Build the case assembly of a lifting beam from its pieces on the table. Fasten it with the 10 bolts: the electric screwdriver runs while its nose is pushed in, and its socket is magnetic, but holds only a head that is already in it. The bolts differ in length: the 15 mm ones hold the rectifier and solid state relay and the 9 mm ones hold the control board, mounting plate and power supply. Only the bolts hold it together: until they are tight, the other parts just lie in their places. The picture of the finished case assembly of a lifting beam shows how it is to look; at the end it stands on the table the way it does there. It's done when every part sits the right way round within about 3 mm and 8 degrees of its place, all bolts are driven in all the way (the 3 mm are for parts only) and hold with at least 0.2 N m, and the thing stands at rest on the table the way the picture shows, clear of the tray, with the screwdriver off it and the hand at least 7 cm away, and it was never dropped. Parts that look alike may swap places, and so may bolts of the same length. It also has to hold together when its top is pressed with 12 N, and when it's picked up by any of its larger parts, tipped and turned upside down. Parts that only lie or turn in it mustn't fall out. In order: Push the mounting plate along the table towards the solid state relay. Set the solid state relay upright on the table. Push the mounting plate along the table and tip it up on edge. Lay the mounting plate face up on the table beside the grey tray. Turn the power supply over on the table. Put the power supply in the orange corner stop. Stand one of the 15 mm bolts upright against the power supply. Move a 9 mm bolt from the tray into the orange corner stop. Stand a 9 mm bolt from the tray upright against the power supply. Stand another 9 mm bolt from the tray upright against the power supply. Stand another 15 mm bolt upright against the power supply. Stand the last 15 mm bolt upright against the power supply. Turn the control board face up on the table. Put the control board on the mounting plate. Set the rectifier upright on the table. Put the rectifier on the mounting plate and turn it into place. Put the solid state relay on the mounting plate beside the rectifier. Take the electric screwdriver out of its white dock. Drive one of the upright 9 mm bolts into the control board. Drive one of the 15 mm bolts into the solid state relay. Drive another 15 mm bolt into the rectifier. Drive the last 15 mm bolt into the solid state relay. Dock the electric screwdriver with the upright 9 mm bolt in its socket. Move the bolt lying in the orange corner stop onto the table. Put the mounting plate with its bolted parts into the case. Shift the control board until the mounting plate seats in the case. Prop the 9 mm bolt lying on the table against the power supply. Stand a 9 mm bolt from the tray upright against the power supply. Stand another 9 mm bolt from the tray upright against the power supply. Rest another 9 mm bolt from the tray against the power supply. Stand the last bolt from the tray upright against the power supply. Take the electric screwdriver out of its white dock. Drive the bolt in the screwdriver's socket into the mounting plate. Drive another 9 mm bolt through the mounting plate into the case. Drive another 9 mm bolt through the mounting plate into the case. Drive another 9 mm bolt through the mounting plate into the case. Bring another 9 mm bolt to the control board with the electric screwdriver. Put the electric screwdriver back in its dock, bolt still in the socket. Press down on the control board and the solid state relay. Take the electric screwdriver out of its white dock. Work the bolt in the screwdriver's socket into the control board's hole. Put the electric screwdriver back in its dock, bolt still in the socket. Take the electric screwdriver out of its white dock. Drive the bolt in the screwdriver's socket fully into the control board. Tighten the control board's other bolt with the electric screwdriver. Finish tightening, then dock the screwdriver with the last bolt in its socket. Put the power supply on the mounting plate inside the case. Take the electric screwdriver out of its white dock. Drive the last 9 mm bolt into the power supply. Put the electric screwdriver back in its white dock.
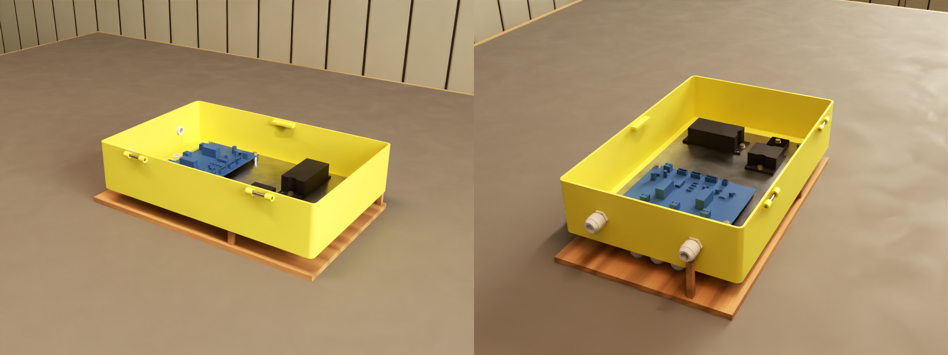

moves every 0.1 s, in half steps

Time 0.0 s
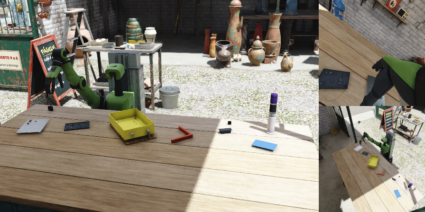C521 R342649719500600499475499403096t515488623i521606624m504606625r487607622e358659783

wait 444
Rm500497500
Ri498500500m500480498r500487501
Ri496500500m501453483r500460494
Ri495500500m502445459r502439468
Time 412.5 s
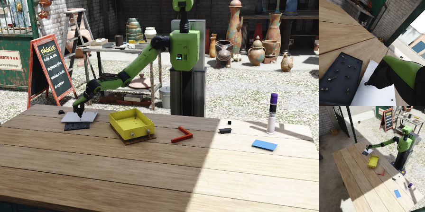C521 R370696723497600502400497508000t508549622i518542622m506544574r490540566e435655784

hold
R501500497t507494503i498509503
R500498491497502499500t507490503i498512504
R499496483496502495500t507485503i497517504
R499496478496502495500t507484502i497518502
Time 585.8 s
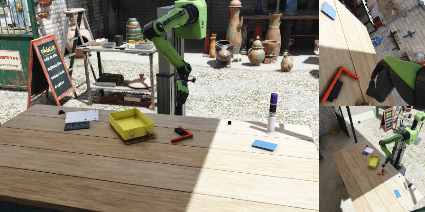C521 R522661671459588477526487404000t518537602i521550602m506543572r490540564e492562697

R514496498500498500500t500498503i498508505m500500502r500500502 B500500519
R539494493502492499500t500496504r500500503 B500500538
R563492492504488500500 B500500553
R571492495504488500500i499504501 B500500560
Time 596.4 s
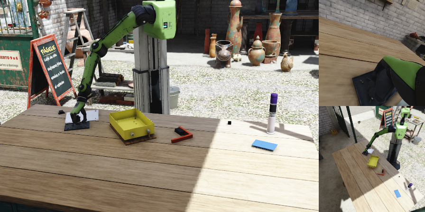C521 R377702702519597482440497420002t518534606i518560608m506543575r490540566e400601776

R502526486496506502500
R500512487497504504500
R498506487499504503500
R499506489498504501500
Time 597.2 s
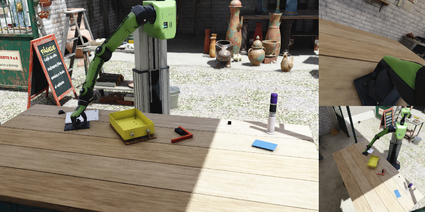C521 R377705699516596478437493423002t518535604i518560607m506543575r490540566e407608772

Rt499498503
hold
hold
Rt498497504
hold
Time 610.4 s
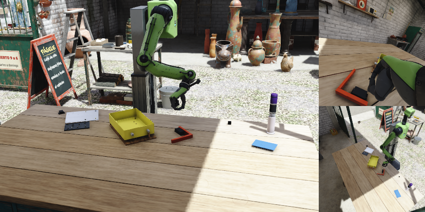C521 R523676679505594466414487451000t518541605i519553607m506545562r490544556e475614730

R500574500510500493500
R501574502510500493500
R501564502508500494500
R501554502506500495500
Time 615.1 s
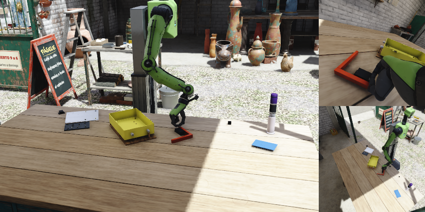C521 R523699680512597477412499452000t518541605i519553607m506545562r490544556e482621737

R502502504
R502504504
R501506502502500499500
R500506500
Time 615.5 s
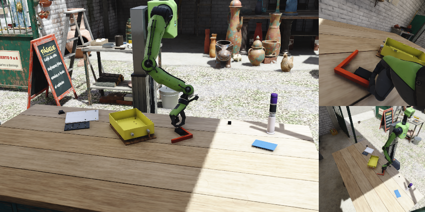C521 R524700680512597478412500452000t518541605i519553607m506545562r490544556e482622737

R500506500
hold
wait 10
Rt500503498i500499500
Rt500501500i500499500
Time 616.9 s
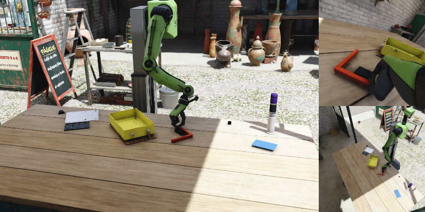C521 R524701680512597478412500452000t518541605i519553607m506545562r490544556e483622737

Rt500499500i500501500
Rt500498500i500502500
hold
Rm500499503r500499503
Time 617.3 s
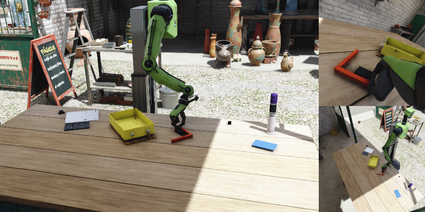C521 R524701680512597478412500452000t518539605i519555607m506545562r490544556e483622737

Rm500498507r500497506
Rt500499501m500498507r500497506
Rt499497501i499502500m500499507r500498506
Rm500500502r500500505
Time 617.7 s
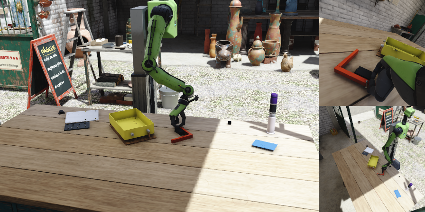C521 R524701680512597478412500452000t518538606i519556608m506543570r490540562e483622737

Rm500500502r500500503
Rt500499500i500501500m500500502r500500502
hold
Rm500501502
hold
Rm500501501
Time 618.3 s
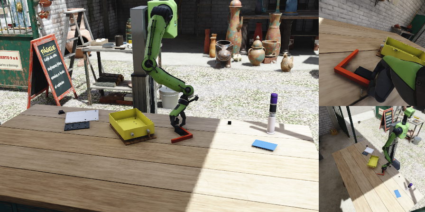C521 R524701680512597478412500452000t518536606i518558608m506543574r490540566e483622737

R500498500
R500494500
R501490502498500501500
R500486504
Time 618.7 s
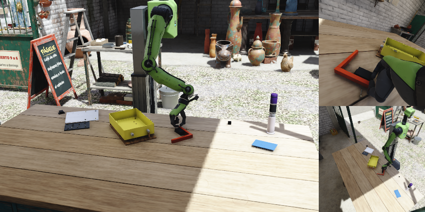C521 R524699680512597477412499452000t518536606i518558608m506543574r490540566e482621737

R500486509
R500490513
R501494515
R501496511
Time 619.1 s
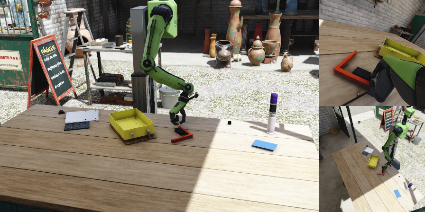C521 R524697683512597477412499452000t518536606i518558608m506543574r490540566e480621737

hold
R500500500
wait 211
R500496500
R500486500498500501500
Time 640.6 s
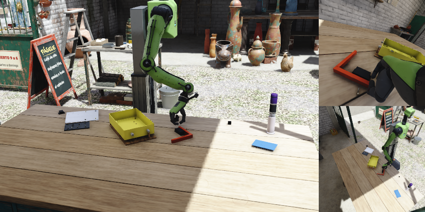C521 R524697683512597477412499452000t518536606i518558608m506543574r490540566e480621737

R500472500496500502500
R500458500495498503500
R500444500494498505500
R500428500490500507500
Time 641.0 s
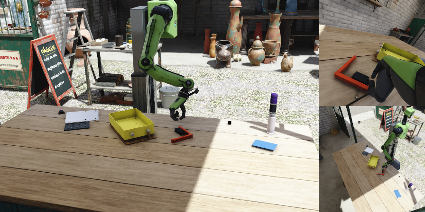C521 R523689683510596473413495451000t518536606i518558608m506543574r490540566e477619735

R502412499488500508500t500498500i500502500
R500400500485500510500
R498396501485498510500
R498398501481494507500
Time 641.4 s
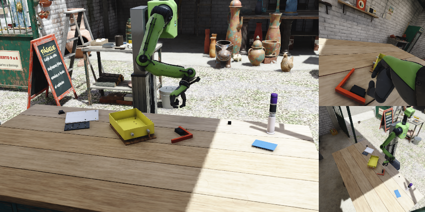C521 R523669683504593464414485451003t517534606i519560608m506544574r490540566e473612729

R497404499478488501500
R497410499476484496500
R497418499476482491500
R500430500478482491500
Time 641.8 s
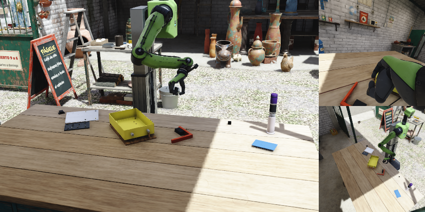C521 R523650682511586450419479446003t517534606i519560608m506544574r490540566e467600720

R500442500481484492500
R500454500484488494500
R500468500489492496500
R500484500495496498500
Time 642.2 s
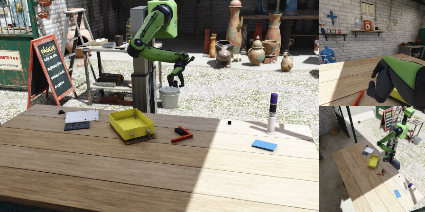C521 R524640682520579442423476441003t517534606i519560608m506544574r490540566e465587713

hold
hold
hold
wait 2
B504500500
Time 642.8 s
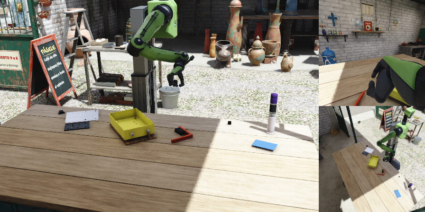C521 R523640682521578441423476441003t517534606i519560608m506544574r490540566e465587713

B513500500
B524500500
B534500500
B543500500
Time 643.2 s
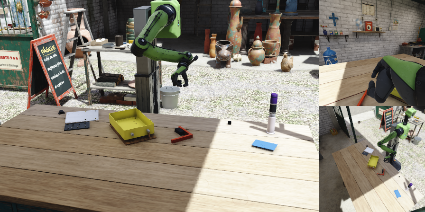C521 R531639680521578441423476441003t517534606i519560608m506544574r490540566e473587711

B551500499
B558500499
B563500499
B568500500
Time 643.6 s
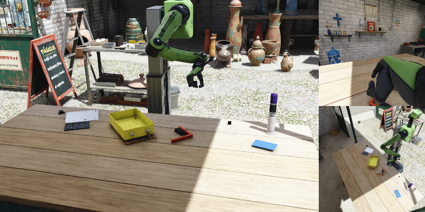C521 R553639673521578441423476441003t517534606i519560608m506544574r490540566e495587705

B571500500
B572500500
B572500499
B570500499
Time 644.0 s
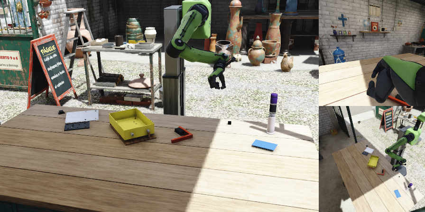C521 R582640665521578441423476441003t517534606i519560608m506544574r490540566e524587697

B567500499
B561500500
B555500500
B547500500
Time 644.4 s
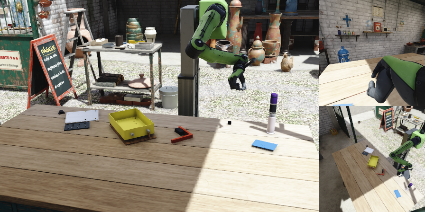C521 R605640659520578441423476441003t517534606i519560608m506544574r490540566e549587690

B539500500
B529500500
B519500500
hold
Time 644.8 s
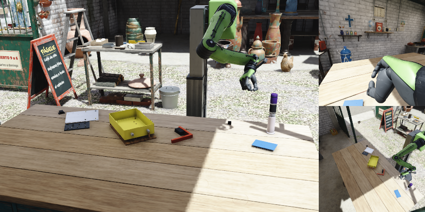C521 R620640655520578441423476441003t517534606i519560608m506544574r490540566e561587686

R492500502 B502500495
R485502501497504499500 B499500486
R474506501496506502500 B500500474
R467510500496508502500 B500500463
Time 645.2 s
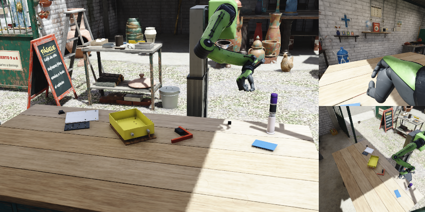C521 R612640654517578439420475446003t517534606i519560608m506544574r490540566e557586688

R459510502495510503500 B500500452
R456510505495510503500 B500500443
R461510507497510504500 B500500435
R472510507500510504500 B500500429
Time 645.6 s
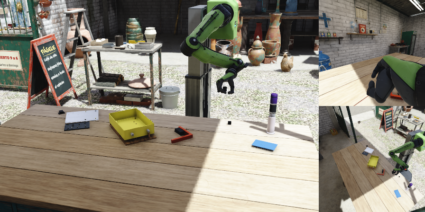C521 R580642654501576435410472466003t517534606i519560608m506544574r490540566e537584695

R482510504502508504500 B500500423
R488508503501506502500 B500500419
R491508504 B500500417
R493506503500502500500 B500500417
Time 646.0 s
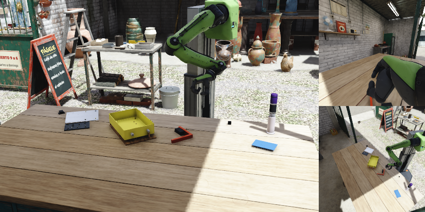C521 R545644662482576438405471491003t517534606i519560608m506544574r490540566e514586712

B500500417
B500500419
R503498501 B500500423
R505494497 B500500430
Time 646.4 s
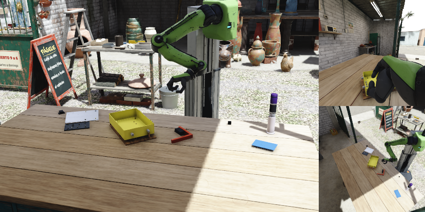C521 R513645677468576444405471514003t517534606i519560608m506544574r490540566e496586733

R508492494500498500500 B500500437
R511488490497496499500 B500500445
R514488487497492499500 B500500454
R516490483496490497500 B500500466
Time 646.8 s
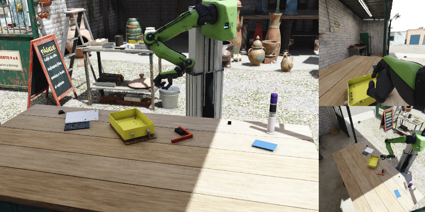C521 R496643689461576448408472527003t517534606i519560608m506544574r490540566e486585748

R524490475500490496500 B500500477
R527488467502490495500 B500500488
R528488467502490495500
R526488470502490495500
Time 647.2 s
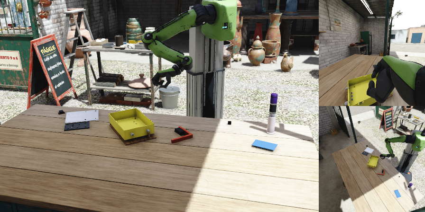C521 R496641688465577447406475524003t517534606i519560608m506544574r490540566e484586750

R519492480
R510496489
R503498496500498500500
hold
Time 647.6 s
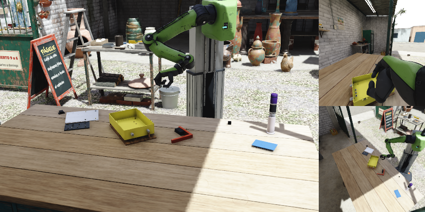C521 R499640685468578447405476521003t517534606i519560608m506544574r490540566e485587749

hold
hold
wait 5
R495500498498504501500
R485502492494510501500
